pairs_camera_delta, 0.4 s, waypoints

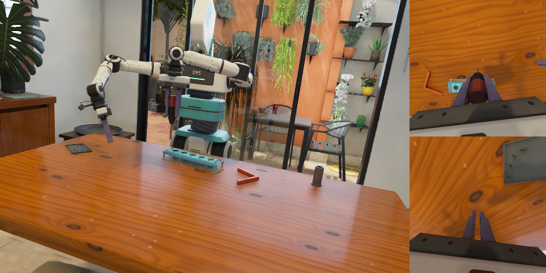R -477 19 1530, 25 95 16, -35 -6 93, 12. L -145 -103 1348, -9 97 25, -94 -16 30, 34. Base. Camera 500, 10 -97 -23

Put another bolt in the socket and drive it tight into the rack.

R: position x=-96 y=-1 z=-1 rotation rx=+8.2 ry=+37.0 rz=+17.8 | L: position x=+0 y=-2 z=+0 rotation rx=+0.0 ry=+0.1 rz=-0.2 grip=-34 | base forward=+0 left=+0 turn_left=+0.0
